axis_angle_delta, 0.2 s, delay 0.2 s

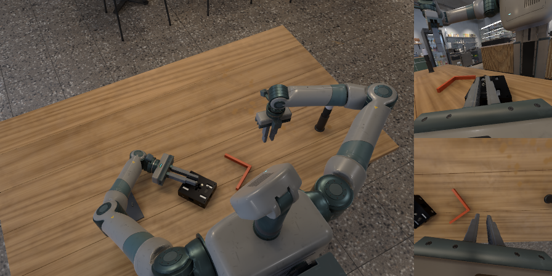R 473 -330 176, 0 0 -100, -17 -98 0, 21. L 484 5 65, -72 -69 -7, -70 72 2, 15. Base. Camera -162 278 1403, 50 -26 -83, -45 -90 1

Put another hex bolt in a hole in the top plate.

right rotation: -0.97 -0.24 0.00 0.1
left position: 0.1 3.1 2.7; rotation: 0.21 -0.97 -0.11 12.0
base: 0.0 0.0 0.0
